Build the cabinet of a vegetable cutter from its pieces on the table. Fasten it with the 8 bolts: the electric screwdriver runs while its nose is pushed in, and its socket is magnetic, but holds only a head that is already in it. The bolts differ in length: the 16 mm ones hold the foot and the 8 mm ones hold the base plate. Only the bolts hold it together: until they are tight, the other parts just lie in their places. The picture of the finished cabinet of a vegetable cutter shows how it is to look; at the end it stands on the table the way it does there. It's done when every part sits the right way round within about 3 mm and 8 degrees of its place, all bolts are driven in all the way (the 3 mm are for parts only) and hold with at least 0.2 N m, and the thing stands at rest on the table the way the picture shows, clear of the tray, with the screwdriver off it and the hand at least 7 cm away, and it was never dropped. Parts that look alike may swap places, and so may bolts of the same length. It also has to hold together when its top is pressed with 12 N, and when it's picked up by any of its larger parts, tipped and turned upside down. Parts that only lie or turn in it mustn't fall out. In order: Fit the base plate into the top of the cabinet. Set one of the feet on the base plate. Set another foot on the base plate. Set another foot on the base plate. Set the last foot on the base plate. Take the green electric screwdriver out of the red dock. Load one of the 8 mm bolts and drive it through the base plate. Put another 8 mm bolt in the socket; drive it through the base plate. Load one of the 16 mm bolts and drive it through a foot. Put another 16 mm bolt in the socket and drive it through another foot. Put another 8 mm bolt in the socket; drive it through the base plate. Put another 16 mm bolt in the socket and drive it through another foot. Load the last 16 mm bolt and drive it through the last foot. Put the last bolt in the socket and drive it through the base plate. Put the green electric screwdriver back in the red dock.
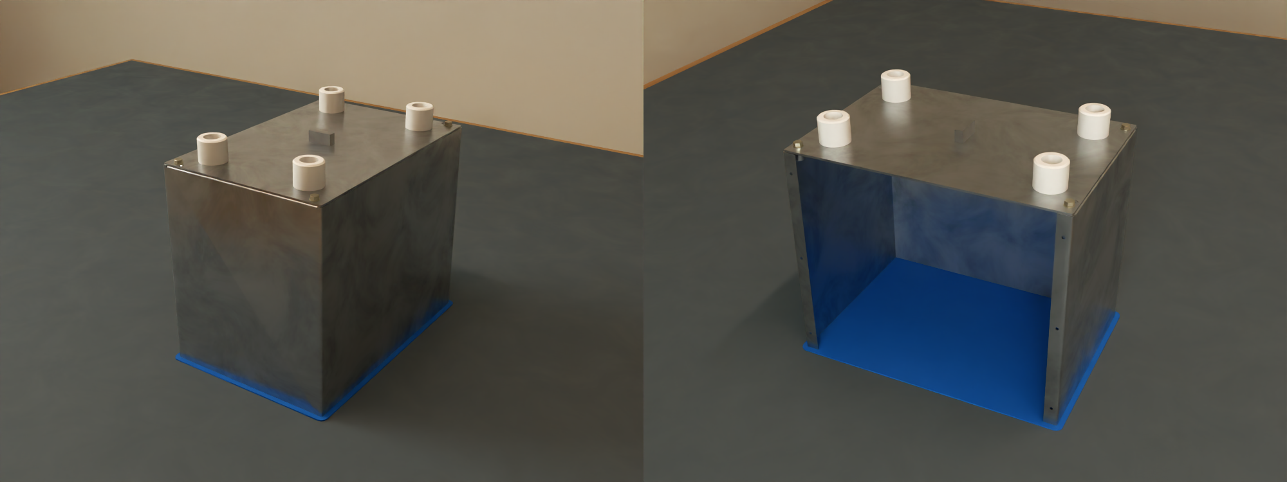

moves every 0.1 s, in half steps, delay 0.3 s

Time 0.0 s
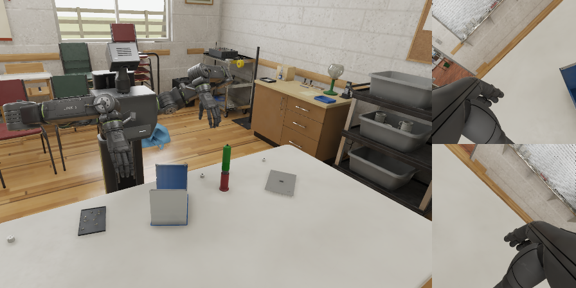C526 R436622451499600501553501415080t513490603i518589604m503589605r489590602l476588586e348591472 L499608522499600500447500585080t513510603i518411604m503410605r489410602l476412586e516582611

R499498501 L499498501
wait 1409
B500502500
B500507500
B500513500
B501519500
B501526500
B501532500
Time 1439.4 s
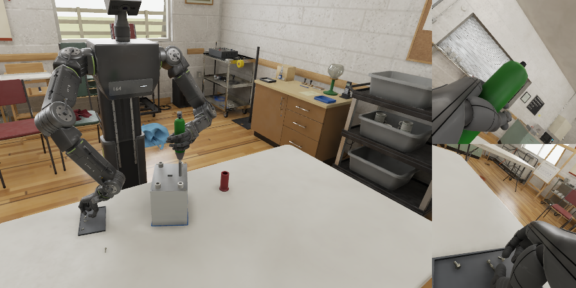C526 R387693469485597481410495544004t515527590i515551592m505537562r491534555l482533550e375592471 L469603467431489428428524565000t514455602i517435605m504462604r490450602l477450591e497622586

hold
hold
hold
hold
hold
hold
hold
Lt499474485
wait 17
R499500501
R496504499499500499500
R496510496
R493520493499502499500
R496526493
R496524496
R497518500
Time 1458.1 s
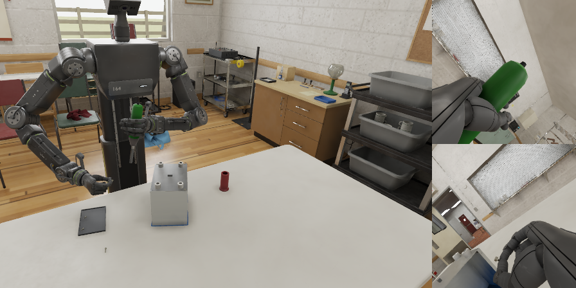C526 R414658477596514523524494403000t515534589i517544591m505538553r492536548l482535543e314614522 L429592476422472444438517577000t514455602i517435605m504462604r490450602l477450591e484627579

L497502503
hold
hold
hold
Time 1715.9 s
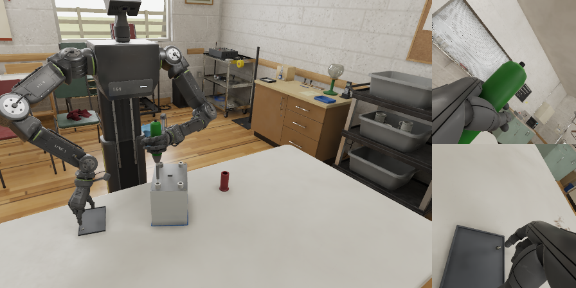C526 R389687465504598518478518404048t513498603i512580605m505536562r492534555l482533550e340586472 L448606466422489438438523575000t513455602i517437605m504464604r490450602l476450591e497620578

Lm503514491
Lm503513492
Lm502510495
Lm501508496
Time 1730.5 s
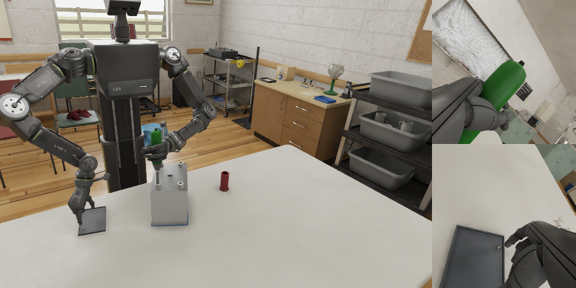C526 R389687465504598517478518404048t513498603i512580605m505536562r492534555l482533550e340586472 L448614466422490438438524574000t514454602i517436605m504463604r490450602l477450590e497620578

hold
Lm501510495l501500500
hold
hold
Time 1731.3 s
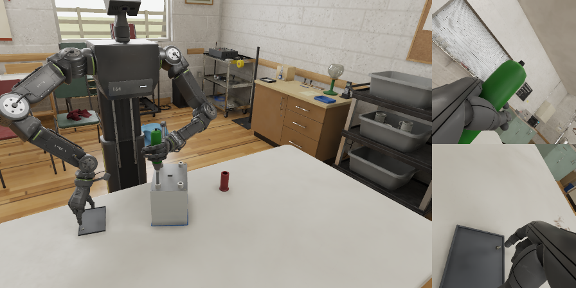C526 R389687465504598517478518404048t513498603i512580605m505536562r492534555l482533550e340586472 L448614466422490438438524574000t514454602i517436605m504462604r490450602l477450591e497620578

hold
Ll499500500
Lm501511494
hold
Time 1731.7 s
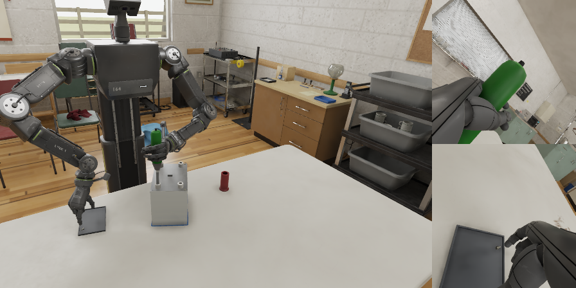C526 R389687465504598517478518404048t513498603i512580605m505536562r492534555l482533550e340586472 L448614466422490438438524574000t514454602i517436605m504463604r490450602l478450591e497620578

hold
Lm501510495
hold
hold
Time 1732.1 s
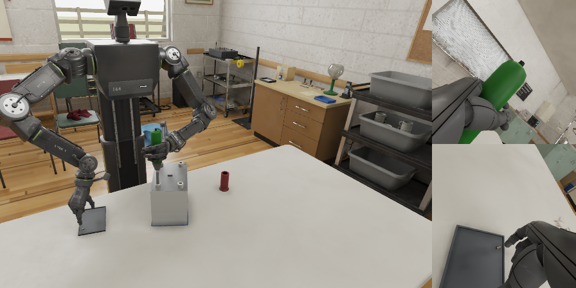C526 R389687465504598517478518404048t513498603i512580605m505536562r492534555l482533550e340586472 L448614466422490438438524574000t514454602i517436605m504463604r490450602l476450591e497620578

Lm501511494l501501500
hold
hold
Lm501510495
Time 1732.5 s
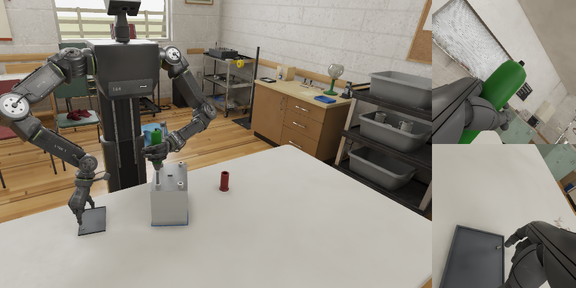C526 R389687465504598517478518404048t513498603i512580605m505536562r492534555l482533550e340586472 L448614466422490438438524574000t514454602i517436605m504462604r490450602l476450591e497620578

hold
hold
R501502501 Lm501511494
R500506500 L500498503
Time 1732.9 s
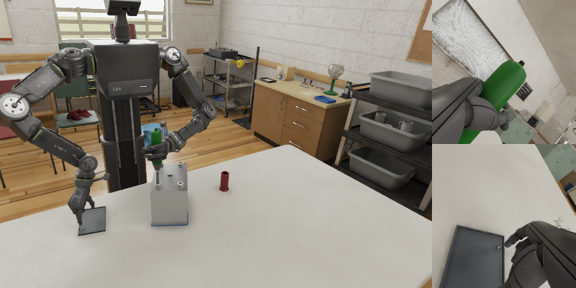C526 R389687465504598517478518404048t513498603i512580605m505536562r492534555l482533550e340586472 L448614466422490438438524574000t514454602i517436605m504463604r490450602l477450591e497620578

R499512501e513504498 L499492504
R499520501 L499482504
R500522503 L500470506m501510495
R500520503 L501452504m501509495
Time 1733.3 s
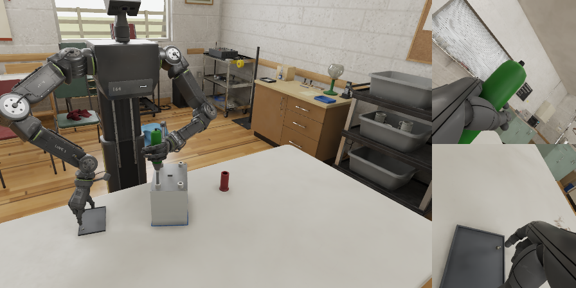C526 R389688465504598517478518404048t513498603i512580605m505536562r492534555l482533550e340587472 L448614466422490438438524574000t514454602i517436605m504463604r490450602l477450591e497620578

R500512503 L500446506e494504503
R500508503 L497452506m501511494
L499466504m502513493
Lm501512494
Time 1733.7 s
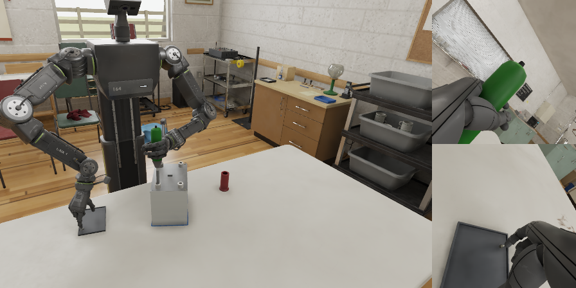C526 R389691465504598518478518404048t513498603i512580605m505536562r492534555l482533550e342588472 L448610466422490438438524575000t513454602i517436605m503463604r490450602l477450591e496621579

Lm501509496
L500496503
hold
Lm501510495
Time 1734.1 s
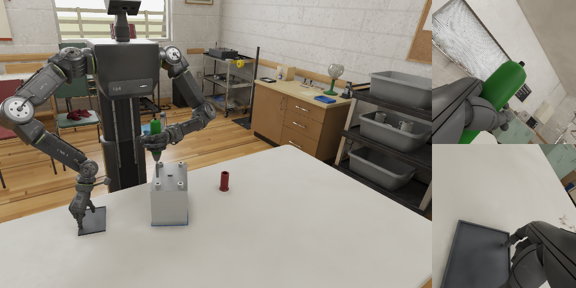C526 R389693465504598517478518404048t513498603i512580605m505536562r492534555l482533550e342589473 L448604467422489438438524574000t513454602i517436605m504463604r490450602l477450591e496620579

hold
hold
hold
hold
hold
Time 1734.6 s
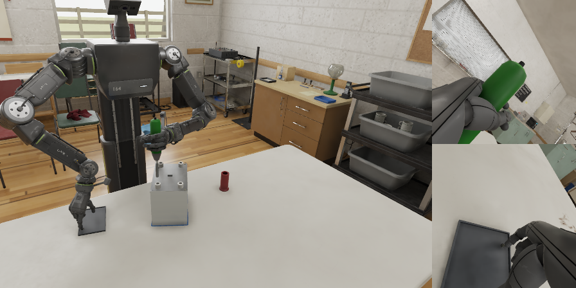C526 R389693465504598518478518404048t513498603i512580605m505536562r492534555l482533550e342589473 L448604467422489438438524574000t513454602i517436605m504462605r490450602l477450591e496620578

hold
R500500503
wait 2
R501498504
R504498507
R507500510
R510500510
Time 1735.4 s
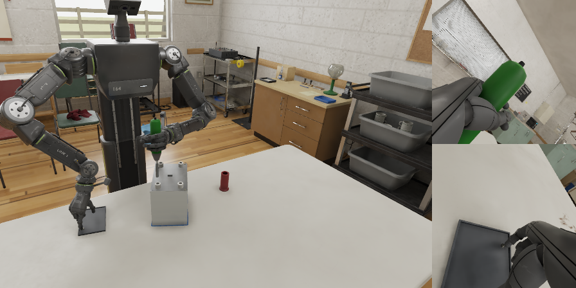C526 R389693465504598518478518404048t513498603i512580605m505536562r492534555l482533550e343589473 L448604467422489438438524574000t513454602i517436605m504462605r490450602l477450591e496620578

R510498510
R510498510
R509498511
R509500511
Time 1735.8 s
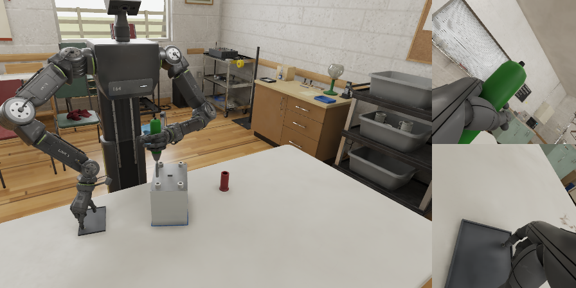C526 R390693466504598518479518404048t513498603i512580605m505536562r492534555l482533550e343590473 L448604467422489438438524574000t513454602i517436605m504462605r490450602l477450591e496620578

R509500511
R509500508 Lm501510494
R507500507
hold
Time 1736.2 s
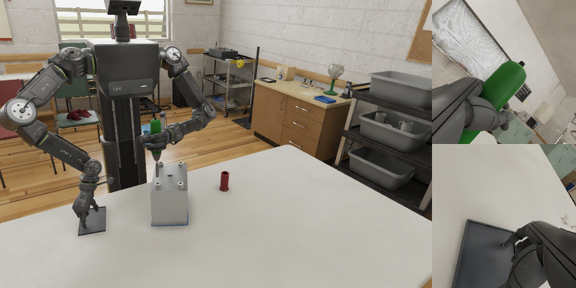C526 R392693467504598517478518404048t513498603i512580605m505536562r492534555l482533550e344590473 L448604467422489438438524574000t513454602i517436605m504462605r490450602l477450591e496620578

Lm501511494
hold
hold
Lm501510495
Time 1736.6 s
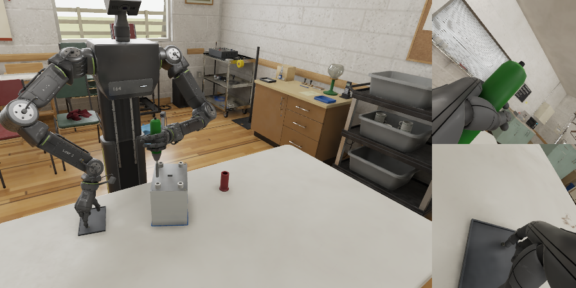C526 R393693468504598517478518404048t513498603i512580605m505536562r492534555l482533550e345591473 L448604467422489438438524574000t513454602i517436605m504463604r490450602l477450591e496620578

Re421574574
hold
Ri501500500
R484494493
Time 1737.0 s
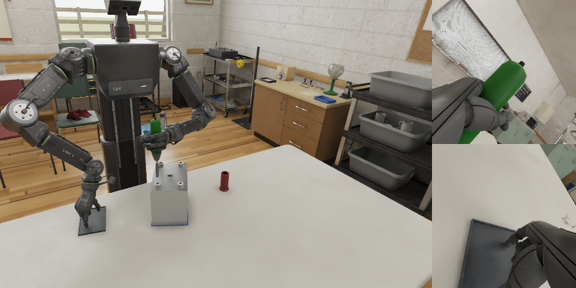C526 R393693468504598517478518404048t513498603i512580605m505536562r492534555l482533550e345591473 L448604467422489438438524574000t513454602i517436605m504463604r490450602l477450591e496620578

R494488497
R501476501
R503464506
R503462506i499500500
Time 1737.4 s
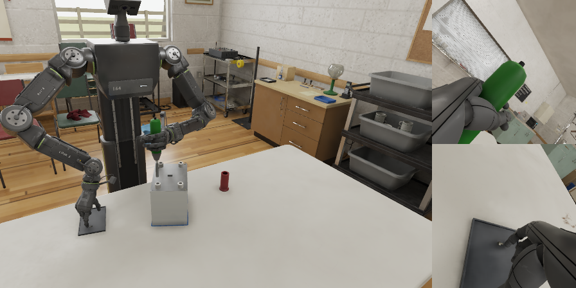C526 R393693468504598518478518404048t513498604i513581604m505536562r492534555l482533550e336600482 L447604467422489438438524574000t513454602i517436605m504463604r490450602l477450591e496620579

R500466503
R499478501
hold
hold
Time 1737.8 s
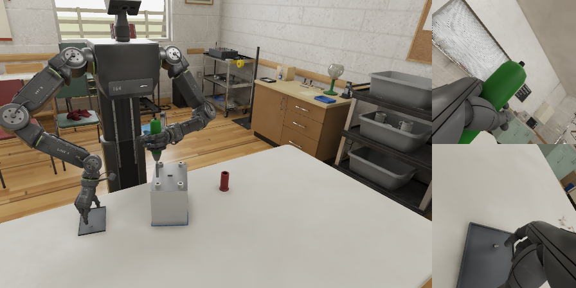C526 R393688468504598518478518404048t513498604i513581604m505536562r492534555l482533550e333598482 L448604467422489438438524574000t513454602i517436605m504463604r490450602l477450591e496620579

hold
hold
hold
hold
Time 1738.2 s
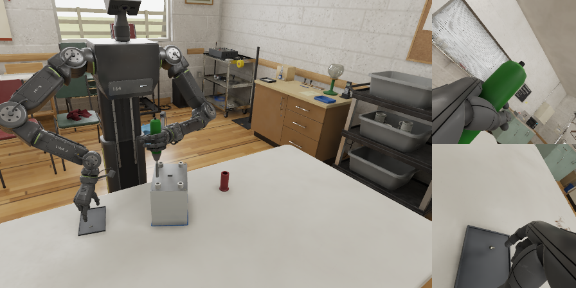C526 R393686468504598518478518404048t513498604i512581604m505536562r492534555l482533550e333597481 L448604467422489438438524574000t513454602i517436605m504463604r490450602l477450591e496620579

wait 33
Ll499500500
hold
hold
Ll501501500
hold
hold
hold
hold
hold
Ll501501500
hold
hold
hold
hold
hold
hold
hold
hold
hold
hold
hold
hold
R500496503500498500500
R500494500499494496500t500504496i500494493
R499490499497488492500t500510490i501488487
R496492493494480486500t500511488i501489488 Li499507499
R494496489491472480500t500510491i501491493
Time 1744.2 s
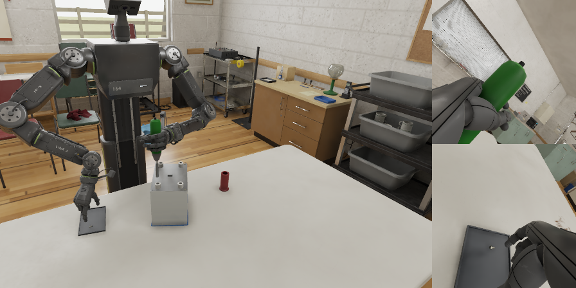C526 R393686468504598518479518404048t513498604i512581604m505536562r492534555l482533550e332597481 L448604467422489438438524574000t513454602i517436605m504463604r490450602l477450591e496620579

R491502483490466476500t501509495i501491498
R493508479490462473500t501510498i501489500 Lm501510495
R494516475488460472500t501512499i501488500
R494522472488458472500i501495500 Li501505500
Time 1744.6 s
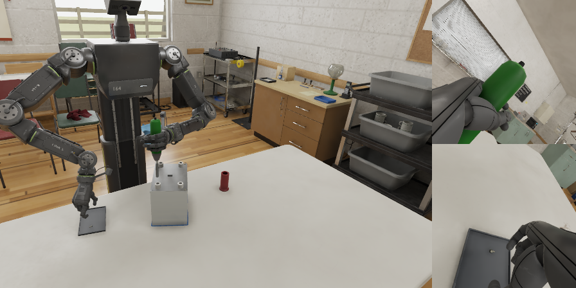C526 R393685467509598516489517402029t513510592i513567592m505536562r492534555l482533550e329595482 L448604467422489438438524574000t513454602i516437604m504463604r490450602l477450591e496620579

R494526475488460472500i501495500
R493528479490462473500t501504500
R494528486491468477500t500499500i500497499
R497526492493474482500t501505497i502489495m500500498r500500499l500500498e497520514
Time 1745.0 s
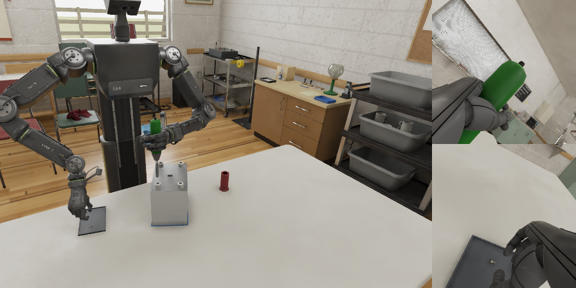C526 R392687462520597513513510401011t514522591i515555592m505536562r492534555l482533550e323592484 L448604467422489438438524574000t513454602i516437604m504462604r490450602l477450591e496620579

R497520497496482487500t501514493i503483490m500500497r500500497
R499512501t502518490i504482488
Rt501512494i501492496m500500497l501500498
Rt499496503i498510505m500500503r500500502l500500501
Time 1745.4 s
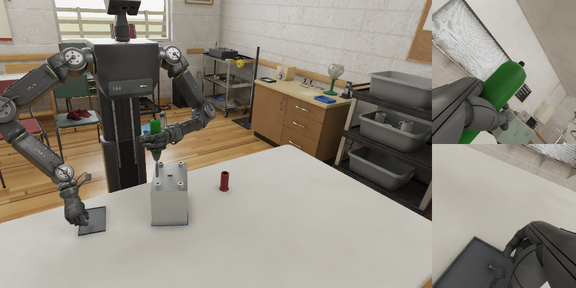C526 R392692459531594513533502406005t514525590i515550591m505536562r492534555l482533550e321595487 L448604467422489438438524574000t513454602i517437604m504462604r490450602l477450591e496620579

R500500503m500500502r500499503
Rm500500503
Rt500497502r500500501l500500501
hold
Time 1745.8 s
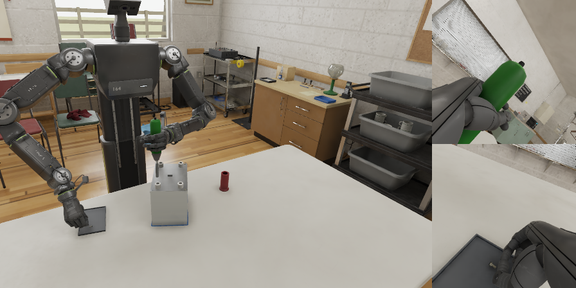C526 R392694459533593514537501407000t515533587i517542587m506537559r492534552l482533548e321596488 L448604467422489438438524574000t513454602i517437604m504462604r490450602l477450591e496621579

hold
hold
hold
hold
hold
Ll500501500
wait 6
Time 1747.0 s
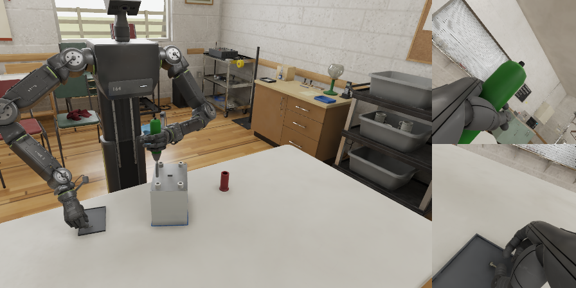C526 R392694459533593514537500407003t514528591i515551591m506536562r492534555l482533550e321596488 L448604467422489438438524574000t513454602i517437604m504462604r490450602l476450591e496621579

hold
hold
Ll501501500
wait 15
R503502503
R506508506500498500500
R509516506499496499500
R509522506
R506524506
R504520504500498500500
R501514504
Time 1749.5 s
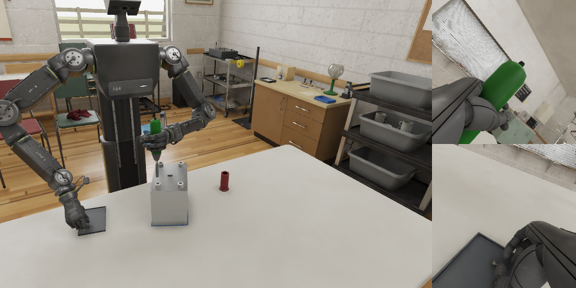C526 R392696459533593514538500408003t514528591i515551591m506536562r492534555l482533550e322597488 L448604467422489438438524574000t513454602i517437604m504462604r490450602l476450591e496621579

R501508501
hold
Rt500499501
hold
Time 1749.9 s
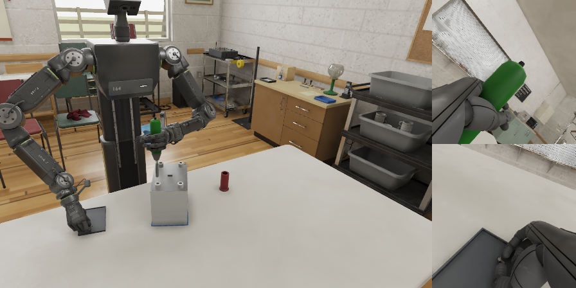C526 R393699460533593514539500408003t515528590i515551591m506536562r492534555l482533550e324600490 L448604467422489438438524574000t513454602i517437604m504462604r490450602l476450591e496621578

Li501506500
R500504503t499499502i499500501
hold
Lm501511494
Ri499501501
hold
Ri500501502
Rt499498503
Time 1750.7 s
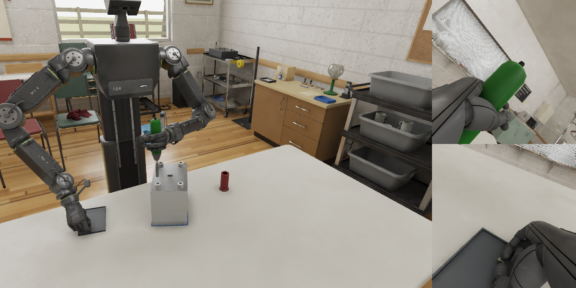C526 R393699460533593514539500408003t515528590i515551592m506536562r492534555l482533550e324601490 L448604467422489438438524574000t513454602i518436605m504463604r490450602l476450591e496621578

hold
Ri499501502 Ll501501500
Rt498498502
hold
Ri499502501
hold
hold
Rt498497502
hold
Ri499502501
hold
hold
Rt498497503
hold
Rt498496503
Ri499502501
hold
Lm501510495
hold
hold
Lm501511494
Rt497495503i499503501
hold
Lm501510495
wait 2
Ri499501501 Lm501511494
hold
Rt497494503
Lm501510495
hold
Rt499498501i500499500
Rt500503499i501496498m500500499r500500499l500500499 Lm501511494
Rt501506497i502493496m500500497r500500497l500500498
Ri501494497l501500498
Ri500496499m500500497l501500498 Lm501510495
Rt500502501m500500497r500500498l501501498
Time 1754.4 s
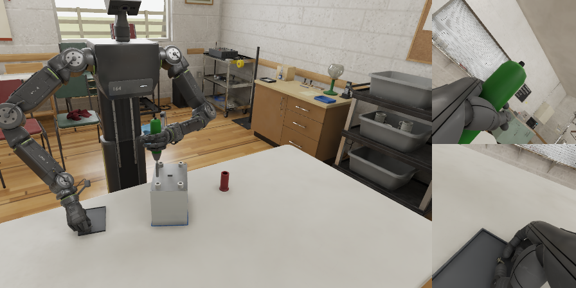C526 R393699459533593514539500408004t515527590i515552591m506536562r492534555l482533550e324601489 L448604467422489438438524574000t513454602i518436605m504462604r490450602l477450591e496621578

R500498503i500499501r500500498l500500498 L500496503
Rt499503500i500498500m500500497r500500498l500500498 Lm501511494
Rt500503500r500500498l500500498 L500498503
Rt500503499i501497499m500500497r500500498
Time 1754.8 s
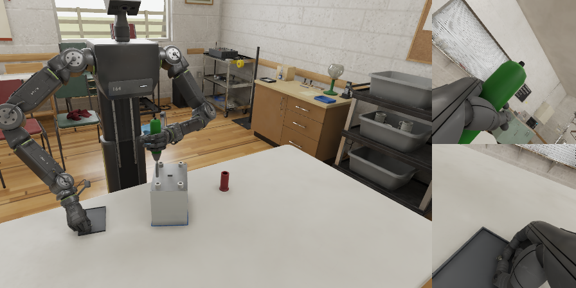C526 R393699460533593515539500408000t516533587i516545589m506536558r492534552l483533547e324601490 L448604467422489438438524574000t513454602i518436605m504463604r490450602l477450591e496621578

Ri501496499r500501498l500501498 Lm501510495
Ri501497499m500501498r500501498
Ri500497499
Rt500503499r500501499l500501499 Lm501511494
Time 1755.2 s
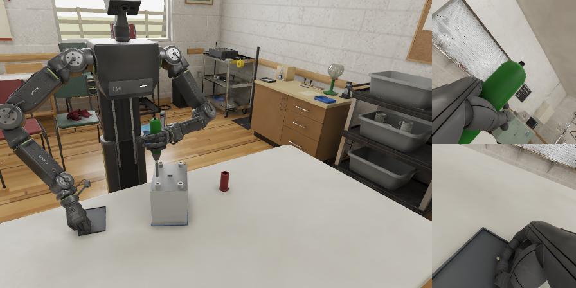C526 R393699460533593515539500408000t515534588i516545590m506537555r492534550l482534545e324601490 L447604467422489438438524574000t514454602i518436605m504463604r490450602l477450591e496620578

R500502503
R500504503
Rr499501499 Lm501510495
hold
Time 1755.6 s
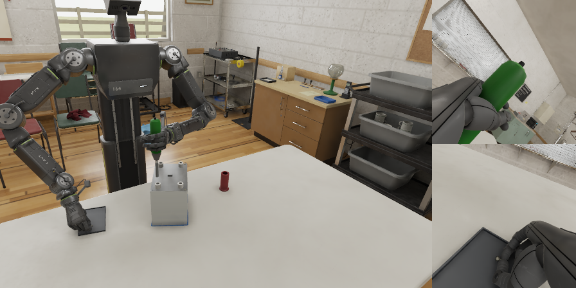C526 R393699460533593514539500408000t515533588i516545590m506537553r492535548l482534543e324601490 L447604467422489438438524574000t513454602i518436605m504462604r490450602l477450591e496621578

hold
Lm501511494
hold
hold
